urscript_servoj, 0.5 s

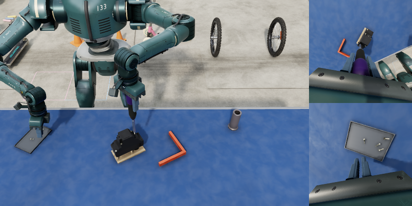R joints 62 43 -84 99 55 -85 -37, 475 -226 59, 16 -17 -97, -98 -10 -15, 9. L joints 102 36 -94 81 -80 95 1, 533 199 300, 0 0 -100, -69 -72 0, 35. Torso joints 409. Base. Camera 1233 290 1035, -69 -1 -72, 0 100 -1
servoj([1.0896, 0.7556, -1.4578, 1.7335, 0.9556, -1.4755, -0.6381]) # right
rq_move(234) # right
servoj([1.7883, 0.6294, -1.6409, 1.4088, -1.4045, 1.6563, 0.0136]) # left
rq_move(173) # left
set_torso([0.409])
set_base([0.000, 0.000, 0.0000])

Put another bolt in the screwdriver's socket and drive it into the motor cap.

servoj([1.0399, 0.8310, -1.3543, 1.6177, 1.1972, -1.4030, -0.6920]) # right
rq_move(233) # right
servoj([1.7902, 0.6294, -1.6401, 1.4088, -1.4037, 1.6583, 0.0139]) # left
rq_move(255) # left
